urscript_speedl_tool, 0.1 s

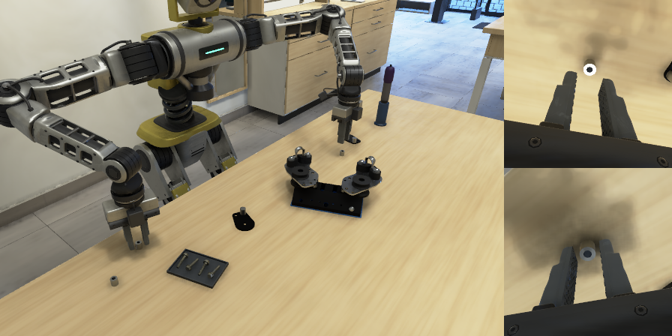R -268 617 699, 0 100 1, 87 -1 49, 24. L 301 573 1153, 0 100 -1, 65 1 76, 24. Base. Camera 638, 0 51 86, 100 0 0

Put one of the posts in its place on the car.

speedl(in_tool([0.000, 0.000, 0.000, 0.00, 0.00, 0.00]), a=5) # right
rq_move(199) # right
speedl(in_tool([0.000, 0.000, 0.000, 0.00, 0.00, 0.00]), a=5) # left
rq_move(199) # left
set_base([0.000, 0.000, 0.00])
